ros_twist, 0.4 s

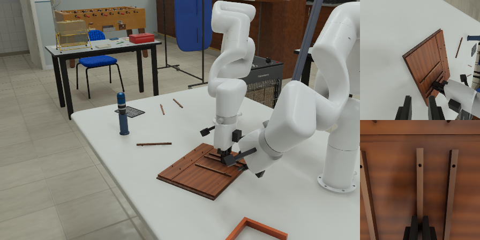R 324 40 48, 0 1 -100, -90 -43 0, 6. L 450 295 190, 0 -71 -71, 0 -71 71, 22. Camera 1018 978 688, -44 -81 -39, -88 48 -3

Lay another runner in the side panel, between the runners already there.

right_twist: {linear: {x: 0.001, y: 0.003, z: -0.005}, angular: {x: -0.03, y: -0.01, z: 0.00}}
right_gripper: {position: 0.000}
left_twist: {linear: {x: 0.000, y: 0.000, z: 0.000}, angular: {x: 0.00, y: 0.00, z: 0.00}}
left_gripper: {position: 0.022}
